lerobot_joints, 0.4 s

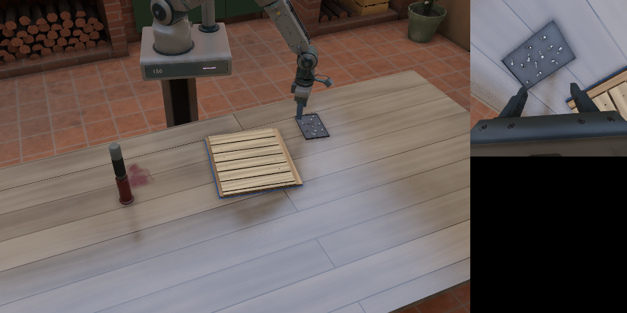R joints -49 55 14 94 -20 33 8, 345 464 86, -1 0 -100, 91 -42 -1, 74. Torso joints 604. Base. Camera 1711 56 1097, -74 8 -66, 12 99 0
{"j1.pos": -48.5, "j2.pos": 55.0, "j3.pos": 13.7, "j4.pos": 94.4, "j5.pos": -20.1, "j6.pos": 33.3, "j7.pos": 8.2, "grip.pos": 68, "t1.pos": 604.5, "forward.pos": 0.0, "left.pos": 0.0, "turn_left.pos": 0.0}

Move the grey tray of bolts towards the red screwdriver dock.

{"j1.pos": -53.5, "j2.pos": 57.2, "j3.pos": 8.0, "j4.pos": 88.6, "j5.pos": -11.2, "j6.pos": 34.9, "j7.pos": 27.6, "grip.pos": 96, "t1.pos": 604.4, "forward.pos": 0.0, "left.pos": 0.0, "turn_left.pos": 0.0}
